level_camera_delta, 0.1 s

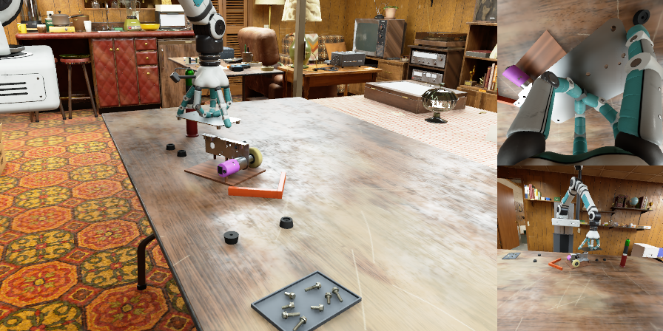R -109 304 1231, -1 100 0, 65 1 76, 6, tips 0 -10 132, 97 -31 141, 7 9 133, -7 9 133, -98 -31 141. Base. Camera 437, 0 35 94, 100 0 0

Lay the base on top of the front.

R546501483500498499494t500509493i494502504m493490490r511493490l498499499 B500500500
